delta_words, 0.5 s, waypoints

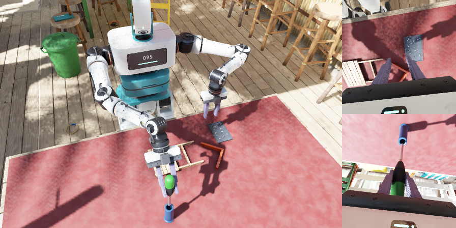R 11 916 475, 21 77 -61, 95 0 32, 35. L 229 1020 983, -1 100 0, 95 1 32, 50. Base. Camera 1186, 1 72 69, 100 -1 0

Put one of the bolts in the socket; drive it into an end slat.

R up 11 tipaway 0 close 35 L right 0 B500500500
